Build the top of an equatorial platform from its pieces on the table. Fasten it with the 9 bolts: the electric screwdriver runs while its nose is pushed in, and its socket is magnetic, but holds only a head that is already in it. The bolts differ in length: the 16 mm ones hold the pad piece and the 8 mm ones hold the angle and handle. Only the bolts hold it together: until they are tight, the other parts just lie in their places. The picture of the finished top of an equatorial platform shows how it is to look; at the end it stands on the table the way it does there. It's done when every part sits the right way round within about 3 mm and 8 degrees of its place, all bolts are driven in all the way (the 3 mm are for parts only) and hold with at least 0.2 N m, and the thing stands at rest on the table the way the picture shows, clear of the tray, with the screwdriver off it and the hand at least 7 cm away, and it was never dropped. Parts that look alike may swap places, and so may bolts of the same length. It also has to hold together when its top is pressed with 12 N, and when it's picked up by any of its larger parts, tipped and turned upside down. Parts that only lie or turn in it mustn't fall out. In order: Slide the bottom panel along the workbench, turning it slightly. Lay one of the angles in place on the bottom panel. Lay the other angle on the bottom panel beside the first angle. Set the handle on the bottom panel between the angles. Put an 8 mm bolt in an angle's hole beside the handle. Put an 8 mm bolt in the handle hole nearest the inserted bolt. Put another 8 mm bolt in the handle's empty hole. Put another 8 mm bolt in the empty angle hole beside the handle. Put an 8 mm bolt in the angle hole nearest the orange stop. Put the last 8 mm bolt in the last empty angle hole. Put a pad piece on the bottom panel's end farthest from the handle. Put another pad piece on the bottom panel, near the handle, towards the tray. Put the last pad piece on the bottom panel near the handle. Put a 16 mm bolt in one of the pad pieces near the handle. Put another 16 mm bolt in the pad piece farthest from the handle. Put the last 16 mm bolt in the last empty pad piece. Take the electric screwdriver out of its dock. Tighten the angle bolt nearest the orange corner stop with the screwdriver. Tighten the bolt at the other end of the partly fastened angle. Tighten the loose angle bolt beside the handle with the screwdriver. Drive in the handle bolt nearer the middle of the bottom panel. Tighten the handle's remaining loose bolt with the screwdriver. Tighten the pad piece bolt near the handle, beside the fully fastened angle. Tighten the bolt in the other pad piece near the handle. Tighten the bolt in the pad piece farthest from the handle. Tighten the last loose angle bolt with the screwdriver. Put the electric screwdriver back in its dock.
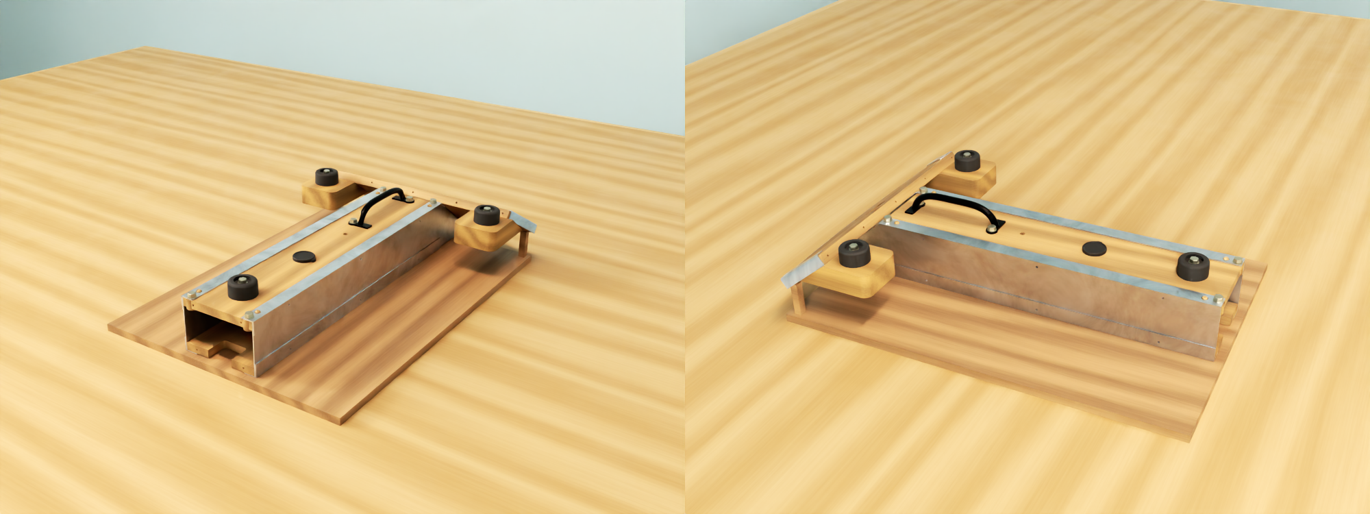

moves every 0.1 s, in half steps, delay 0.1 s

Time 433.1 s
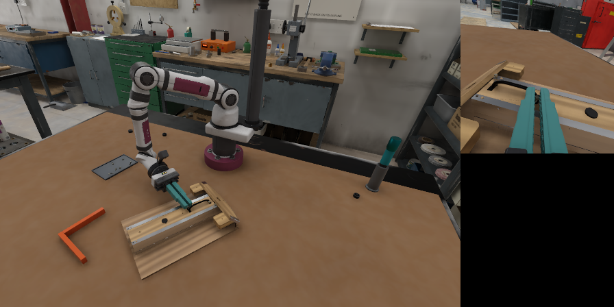C533 R473635378568519429429492430006

hold
hold
hold
hold
R501502498
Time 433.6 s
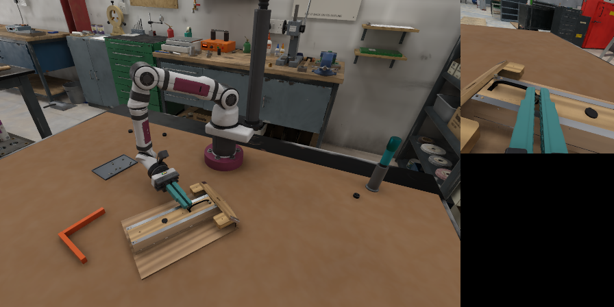C533 R472635378568520429429492430006

hold
R502502501
hold
hold
